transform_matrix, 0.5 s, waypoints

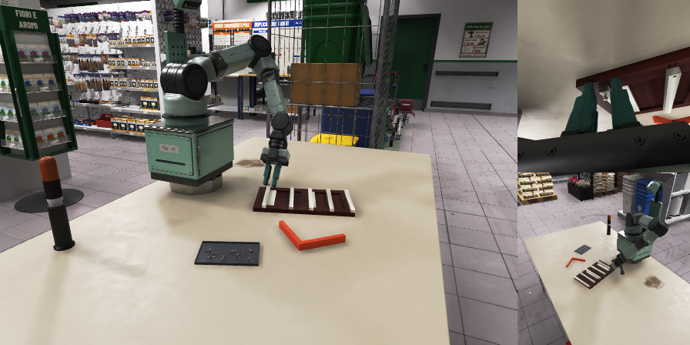R 270 70 31, 1 -54 -84, 100 8 -3, 21. Camera 700 -980 450, -39 86 -32, 91 41 0
matrix: -0.087 0.996 0.015 0.270 0.841 0.081 -0.535 0.070 -0.534 -0.034 -0.845 0.031; gripper: 0.021

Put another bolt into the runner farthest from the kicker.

matrix: -0.087 0.996 0.015 0.272 0.841 0.082 -0.535 0.066 -0.534 -0.034 -0.845 0.055; gripper: 0.014
